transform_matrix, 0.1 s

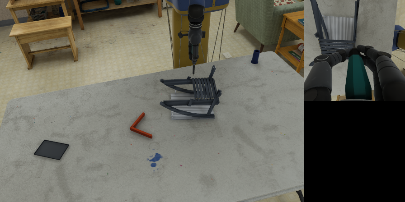R 728 -275 267, -2 1 -100, -97 24 3, 17, tips 0 -23 176, 15 16 177, -15 19 177. Base. Camera 1864 -687 1038, -74 11 -66, 20 98 -7
matrix: -0.238 -0.971 -0.024 0.728 -0.971 0.238 0.007 -0.275 -0.001 0.025 -1.000 0.267; gripper: 0.017; thumb: 0.000 -0.023 0.176; index: 0.015 0.016 0.177; middle: -0.015 0.019 0.177
base: 0.000 0.000 0.000

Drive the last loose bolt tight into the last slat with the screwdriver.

matrix: -0.239 -0.971 -0.024 0.727 -0.971 0.238 0.006 -0.275 0.000 0.025 -1.000 0.264; gripper: 0.003; thumb: 0.000 -0.002 0.167; index: 0.015 -0.001 0.169; middle: -0.015 0.002 0.170
